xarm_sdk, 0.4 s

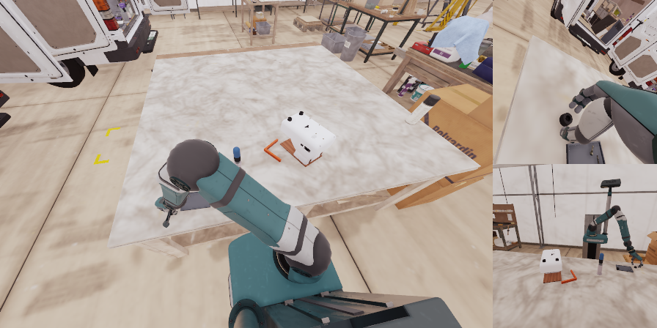R 360 475 30, 0 0 -100, 55 83 0, 40, tips 15 19 124, 24 74 125, 6 74 125. Base. Camera 13 161 800, 59 -10 -80, -17 -99 0
arm.set_servo_cartesian([359.6, 474.5, 29.9, -179.9, 0.1, 146.3])
arm.set_gripper_position(353)
arm.move_thumb(14.8, 19.2, 123.9)
arm.move_index(24.1, 73.7, 125.4)
arm.move_middle(6.5, 74.3, 125.2)
base.move(0.0, 0.0, 0.0)

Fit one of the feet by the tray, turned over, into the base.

arm.set_servo_cartesian([361.6, 475.7, 12.8, -180.0, 0.1, 146.3])
arm.set_gripper_position(354)
arm.move_thumb(15.0, 19.1, 123.9)
arm.move_index(24.2, 73.9, 125.4)
arm.move_middle(6.5, 74.5, 125.3)
